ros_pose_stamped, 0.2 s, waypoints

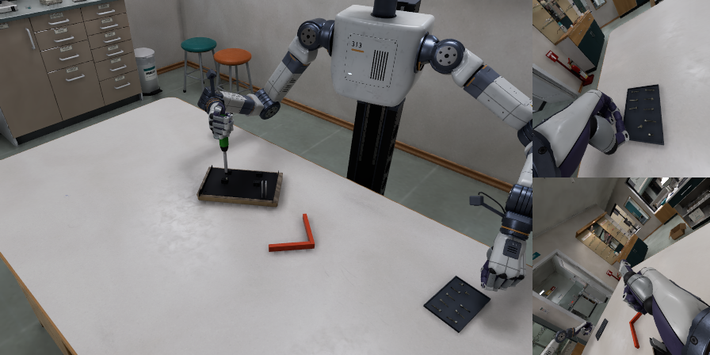R 523 -247 276, 3 100 0, 100 -3 3, 0, tips 54 100 78, 22 36 68, 6 34 71, -11 38 76, -29 47 79. L 568 493 59, 1 -13 -99, -99 -16 1, 0, tips 18 -41 101, 20 -54 101, 6 -44 71, -10 -41 64, -21 -40 58. Base. Camera 1403 373 856, -69 -41 -59, -51 86 0
right_pose: {position: {x: 0.5233, y: -0.2474, z: 0.2762}, orientation: {x: -0.501, y: -0.499, z: -0.515, w: 0.485}}
right_gripper: {position: 0.0000}
right_thumb: {thumb_x: 0.0541, thumb_y: 0.1004, thumb_z: 0.0778}
right_index: {index_x: 0.0217, index_y: 0.0362, index_z: 0.0683}
right_middle: {middle_x: 0.0055, middle_y: 0.0341, middle_z: 0.0715}
right_ring: {ring_x: -0.0114, ring_y: 0.0379, ring_z: 0.0763}
right_little: {little_x: -0.0287, little_y: 0.0474, little_z: 0.0786}
left_pose: {position: {x: 0.5684, y: 0.4932, z: 0.0591}, orientation: {x: 0.761, y: -0.646, z: 0.044, w: 0.047}}
left_gripper: {position: 0.0000}
left_thumb: {thumb_x: 0.0183, thumb_y: -0.0414, thumb_z: 0.1009}
left_index: {index_x: 0.0198, index_y: -0.0540, index_z: 0.1010}
left_middle: {middle_x: 0.0065, middle_y: -0.0437, middle_z: 0.0714}
left_ring: {ring_x: -0.0096, ring_y: -0.0406, ring_z: 0.0637}
left_little: {little_x: -0.0209, little_y: -0.0397, little_z: 0.0576}
base: {forward: 0.0000, left: 0.0000, turn_left: 0.000}

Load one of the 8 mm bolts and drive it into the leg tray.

right_pose: {position: {x: 0.5232, y: -0.2473, z: 0.2767}, orientation: {x: -0.503, y: -0.500, z: -0.513, w: 0.483}}
right_index: {index_x: 0.0216, index_y: 0.0378, index_z: 0.0663}
right_middle: {middle_x: 0.0056, middle_y: 0.0359, middle_z: 0.0681}
right_ring: {ring_x: -0.0115, ring_y: 0.0392, ring_z: 0.0731}
right_little: {little_x: -0.0283, little_y: 0.0479, little_z: 0.0777}
left_pose: {position: {x: 0.5689, y: 0.4905, z: 0.0665}, orientation: {x: 0.712, y: -0.691, z: 0.088, w: 0.088}}
left_thumb: {thumb_x: 0.0203, thumb_y: -0.0544, thumb_z: 0.0949}
left_index: {index_x: 0.0218, index_y: -0.0420, index_z: 0.0970}
left_middle: {middle_x: 0.0065, middle_y: -0.0437, middle_z: 0.0684}
left_ring: {ring_x: -0.0097, ring_y: -0.0406, ring_z: 0.0616}
left_little: {little_x: -0.0200, little_y: -0.0394, little_z: 0.0553}
base: {forward: -0.0001, left: -0.0002, turn_left: 0.000}
